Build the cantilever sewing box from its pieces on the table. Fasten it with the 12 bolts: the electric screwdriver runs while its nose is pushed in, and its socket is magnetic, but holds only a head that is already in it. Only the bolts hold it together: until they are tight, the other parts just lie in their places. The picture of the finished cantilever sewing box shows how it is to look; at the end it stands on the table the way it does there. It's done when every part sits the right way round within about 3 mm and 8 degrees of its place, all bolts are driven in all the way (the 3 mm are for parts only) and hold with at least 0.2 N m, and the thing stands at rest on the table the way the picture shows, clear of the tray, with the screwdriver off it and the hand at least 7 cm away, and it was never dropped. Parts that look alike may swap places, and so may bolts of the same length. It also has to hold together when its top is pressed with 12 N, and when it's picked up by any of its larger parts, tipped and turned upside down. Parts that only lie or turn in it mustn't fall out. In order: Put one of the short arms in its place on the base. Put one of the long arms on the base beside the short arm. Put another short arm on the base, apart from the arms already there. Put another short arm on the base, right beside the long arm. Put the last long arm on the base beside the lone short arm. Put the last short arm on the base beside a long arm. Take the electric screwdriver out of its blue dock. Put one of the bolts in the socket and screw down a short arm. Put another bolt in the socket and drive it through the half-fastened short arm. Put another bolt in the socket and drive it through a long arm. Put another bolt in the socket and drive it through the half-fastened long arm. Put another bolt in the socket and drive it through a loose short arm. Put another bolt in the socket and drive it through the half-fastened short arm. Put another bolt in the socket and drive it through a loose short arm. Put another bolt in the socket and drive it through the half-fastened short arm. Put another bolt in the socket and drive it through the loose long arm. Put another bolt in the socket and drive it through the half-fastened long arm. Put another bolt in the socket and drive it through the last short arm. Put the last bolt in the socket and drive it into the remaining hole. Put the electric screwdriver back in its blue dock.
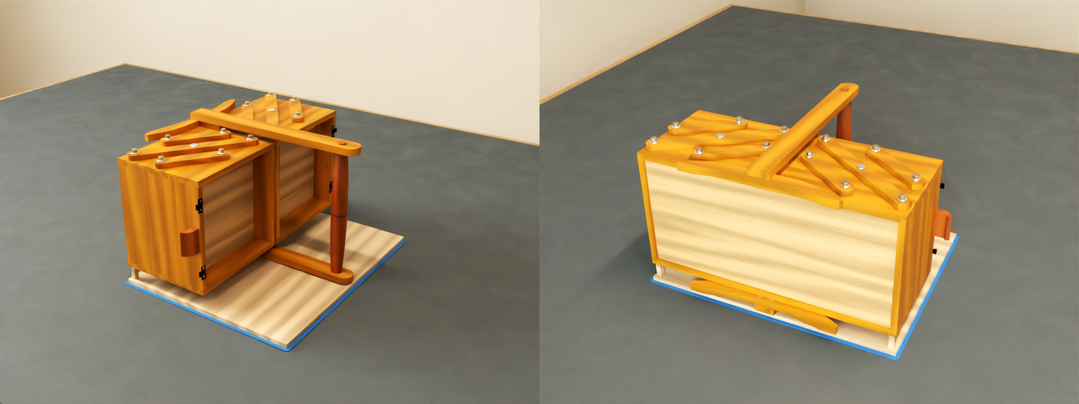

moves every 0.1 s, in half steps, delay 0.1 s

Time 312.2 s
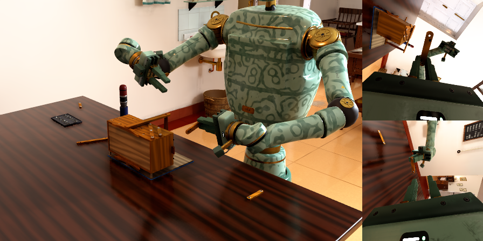C521 R487593575564538434528408473027e476601672 L513616560430502571482403485014e619604545

R507502495 L451430545516496550500
L458440540513496542500
L465452534510496529500
L474468525506496519500
L482482518
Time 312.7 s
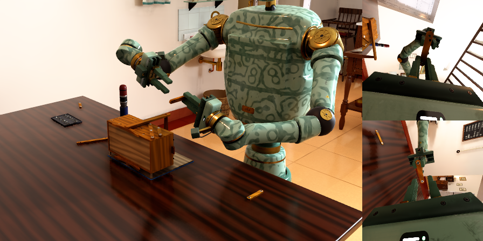C521 R488593574564538434527408474027e477602671 L500599571435465567523406473014e605614555

L489492513
L494496508
L497498505
hold
hold
